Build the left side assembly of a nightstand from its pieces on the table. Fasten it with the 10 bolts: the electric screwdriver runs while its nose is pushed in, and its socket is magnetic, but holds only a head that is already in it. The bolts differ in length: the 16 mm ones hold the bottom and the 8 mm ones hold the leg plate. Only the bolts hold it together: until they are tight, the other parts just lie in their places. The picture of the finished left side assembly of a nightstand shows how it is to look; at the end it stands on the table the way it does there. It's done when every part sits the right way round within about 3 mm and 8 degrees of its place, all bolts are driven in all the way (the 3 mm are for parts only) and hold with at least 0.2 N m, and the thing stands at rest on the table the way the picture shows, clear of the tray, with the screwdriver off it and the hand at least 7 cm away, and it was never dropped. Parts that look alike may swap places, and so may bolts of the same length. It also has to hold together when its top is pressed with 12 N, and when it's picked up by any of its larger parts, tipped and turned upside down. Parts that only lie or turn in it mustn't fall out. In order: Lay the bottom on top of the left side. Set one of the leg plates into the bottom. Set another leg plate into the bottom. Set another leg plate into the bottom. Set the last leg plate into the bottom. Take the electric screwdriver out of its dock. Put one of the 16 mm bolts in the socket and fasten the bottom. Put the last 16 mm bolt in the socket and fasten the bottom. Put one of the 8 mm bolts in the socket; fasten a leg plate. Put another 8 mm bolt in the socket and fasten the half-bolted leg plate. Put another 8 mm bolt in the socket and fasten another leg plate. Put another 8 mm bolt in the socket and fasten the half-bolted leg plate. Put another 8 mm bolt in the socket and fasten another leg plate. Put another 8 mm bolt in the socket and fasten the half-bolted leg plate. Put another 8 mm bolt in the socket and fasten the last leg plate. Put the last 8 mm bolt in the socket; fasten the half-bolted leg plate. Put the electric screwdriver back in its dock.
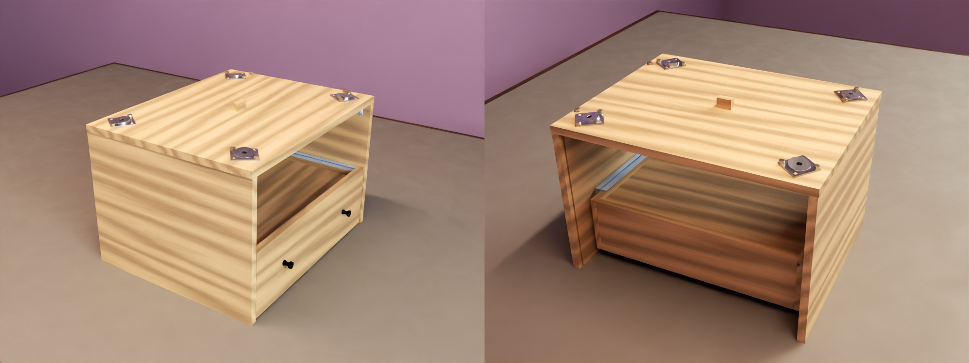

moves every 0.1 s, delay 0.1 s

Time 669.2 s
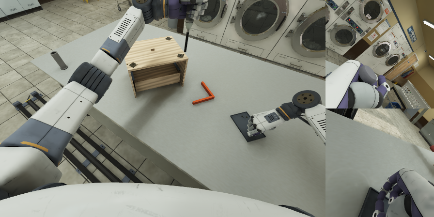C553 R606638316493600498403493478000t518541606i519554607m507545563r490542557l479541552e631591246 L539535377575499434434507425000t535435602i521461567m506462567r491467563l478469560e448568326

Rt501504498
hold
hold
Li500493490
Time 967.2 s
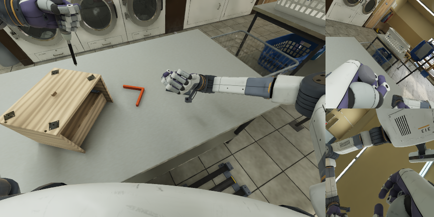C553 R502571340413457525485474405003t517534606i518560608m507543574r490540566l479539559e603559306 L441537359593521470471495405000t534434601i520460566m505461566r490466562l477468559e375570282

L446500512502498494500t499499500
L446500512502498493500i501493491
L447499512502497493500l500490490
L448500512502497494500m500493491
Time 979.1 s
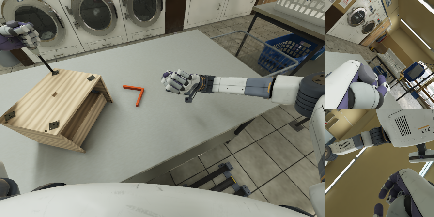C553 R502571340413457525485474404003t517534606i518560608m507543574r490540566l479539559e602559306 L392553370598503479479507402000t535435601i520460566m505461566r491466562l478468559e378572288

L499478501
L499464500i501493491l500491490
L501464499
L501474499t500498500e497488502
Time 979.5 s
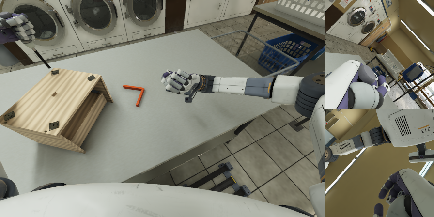C553 R502572340413457525485474405003t517534606i518560608m507543574r490540566l479539559e603559305 L392544370598501479479506402000t534435601i520460566m505461566r490466562l478467559e379569288

L500487500
hold
R500499500
L501499499500499500500
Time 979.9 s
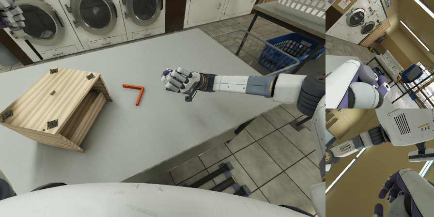C553 R502570340413457525485474405003t517534606i518560608m507543574r490540566l479539559e603558306 L392535370598502479479506402000t535435602i521460566m505461566r490466562l478468559e378564289

Lr500491492
Lt499498498
hold
hold
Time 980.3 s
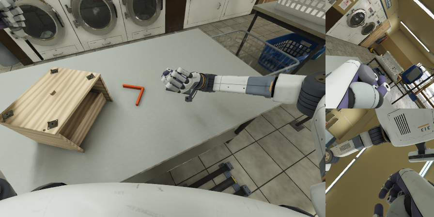C553 R502570340413457525485474405003t517534606i518560608m507543574r490540566l479539559e603558306 L392535370598501480480506402000t535435603i521460566m505461566r491466562l478468559e377565289

Lr499491492 B500500502
B500500513
B500500531
Ll499491490 B500500549
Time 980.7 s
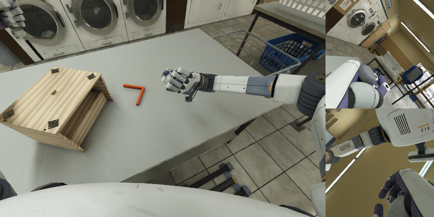C553 R502570340413457525485474405003t517534606i518560608m507543574r490540566l479539559e603558306 L392535370598501480480506402000t534435602i521460566m505461566r491466562l478468559e377565288

Li500493491 B500500559
B500500561
B500500557
L502499500500501501500 B500500544
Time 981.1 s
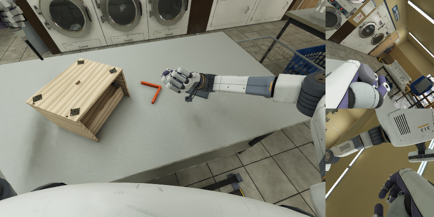C553 R502570340413457525485474405003t517534606i518560608m507543574r490540566l479539559e602558308 L392536370598501480480506402000t534435602i520460566m505461566r491466562l477468559e376565285

Lr498491492 B500500527
hold
Li501493491
hold
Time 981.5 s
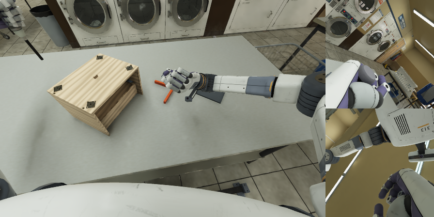C553 R502570340413457525485474405003t517534606i518560608m507543574r490540566l479539559e604558306 L392536370598501480480506402000t534435602i520460566m505461566r490466562l477468559e378564289

hold
Ll500491490
hold
Lr500490492
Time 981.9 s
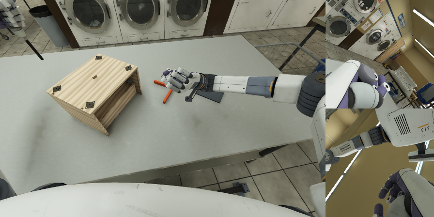C553 R502570340413457525485474405003t517534606i518560608m507543574r490540566l479539559e603558306 L392536370598501479479506402000t534435602i520460566m505461566r490466562l477468559e378564289

hold
hold
Li501493491
hold
Lm501493491
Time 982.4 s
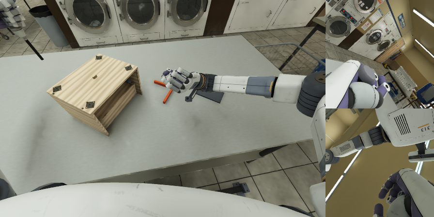C553 R502570340413457525485474405003t517534606i518560608m507543574r490540566l479539559e604558306 L392536370598501479479506402000t534435602i520460566m506461566r491466562l478468559e378564289

hold
Ll500491489
Ll501491489
Ll501492490
Lm500493491r498491493
Lt500498499
hold
R501499502499501501500 Lm499493491
R501497506498502502500
R503493513496505504500
R505489521493508507500
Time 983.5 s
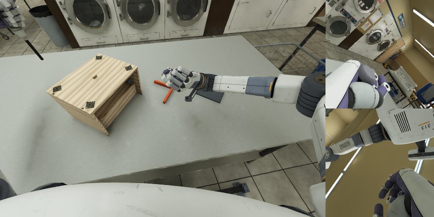C553 R502569342414456528484472405003t517534606i518560608m507543574r490540566l479539559e603559306 L392536370598501479479506402000t535435602i520460566m505461566r490466562l478468559e378564289

R507486528491510509500
R507483533490511511500
R508483534489512511500 Lr500490492
R510484534488513511500 Ll500492490
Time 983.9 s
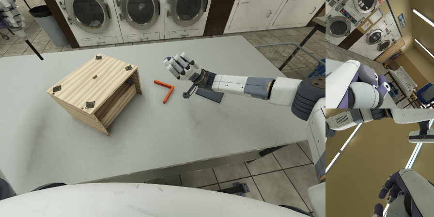C553 R505562355426450545476457413003t517534606i518560608m507543574r490540566l479539559e603562305 L392536370598501479479506402000t535435602i520460566m505461566r490466562l478468559e378564289

R512486534489513511500 Lt499498498
R514489534489513511500
R516491534489513511500
R517492533489513511500 Lm500493491
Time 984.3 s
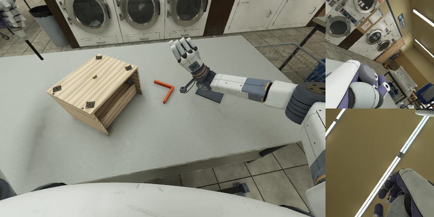C553 R511557370444449565469440427003t517534606i518560608m507543574r490540566l479539559e602567305 L392536370598501479479506402000t534434601i520460566m505461566r491466562l478468559e378564289

R518494533488513511500
R519496532488512511500
R520498531488513511500 Lr498491492
R522500530489513511500 Lt500499499
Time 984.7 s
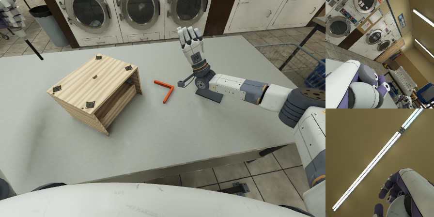C553 R520555385464455582468424444003t517534606i518560608m507543574r490540566l479539559e601571304 L392536370598501479479506402000t534434601i520460566m505461566r491466562l478468559e378564289

R523503529489513510500 Ll500492491
R524504529488513510500e495507500
R524506527488513511500 Lm501493492
R525508525488512511500 Lt499499500
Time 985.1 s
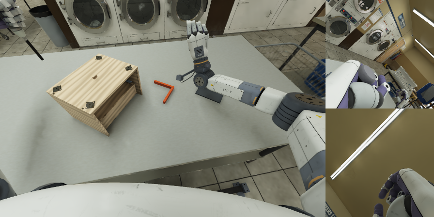C553 R529556396484464592471413461003t517534606i518560608m507543574r490540566l479539559e599575304 L392536370598501479479506402000t535435601i520460566m505461566r490466562l478468559e378564289

R525511524488512510500
R525512522488513510500
R525514520487513510500
R525516518487512511500 Li502493491r500490493
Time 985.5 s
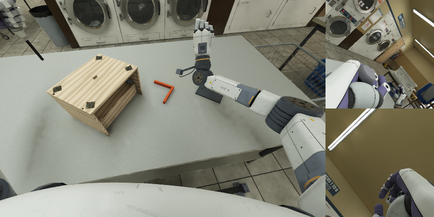C553 R541562408507482598481403484003t517534606i518560608m507543574r490540566l479539559e597579303 L392536370598501479479506402000t534435602i520460566m506461566r490466562l478468559e378564289

R525517516488512510500 Lt500498499m500494491
R524519515488512510500
R523520513488512510500e493506501 Lm499494491
R522522511487511511500 Li501493491
